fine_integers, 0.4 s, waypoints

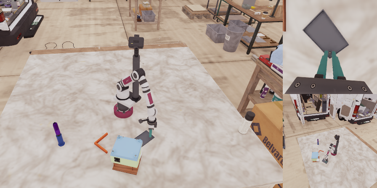R 107 351 38, 0 0 -100, -84 -54 0, 13. Camera 1042 869 1292, -65 -43 -63, -57 82 3
10660,35130,3814,27541,-15049,-32,1331

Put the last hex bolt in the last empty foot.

10649,35145,3490,27486,-15150,-35,1331
